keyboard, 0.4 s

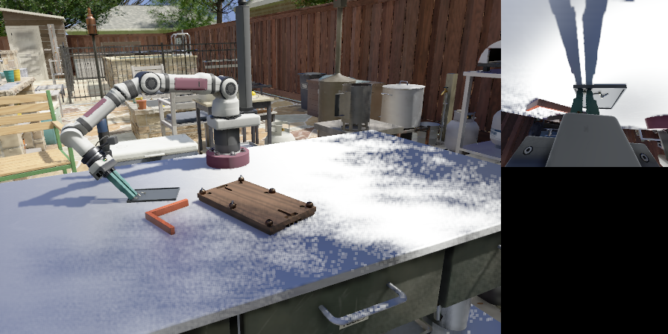R -376 425 1063, 65 76 -8, 12 0 99, 6. Camera 444, -1 31 95, 100 3 0

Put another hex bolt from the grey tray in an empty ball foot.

> d13 r52 s7 k1 q3 j3 x6
